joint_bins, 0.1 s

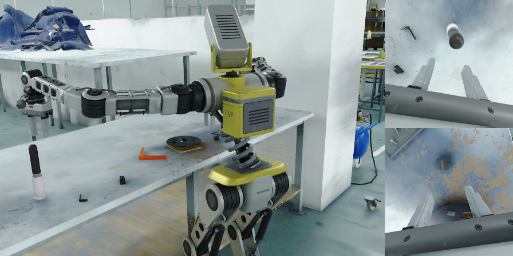R joints 101 30 -123 74 -72 67 131, 538 -210 94, 0 0 -100, -100 6 0, 58. L joints 106 84 -88 56 -97 105 96, 338 665 249, 2 0 -100, 82 57 1, 50. Torso joints 377. Base. Camera -1167 860 649, 84 -47 -27, -50 -87 -3

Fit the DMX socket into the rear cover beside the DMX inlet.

127 132 126 128 127 126 136 133 127 128 130 144 131 131 115 115 128 128 128 128
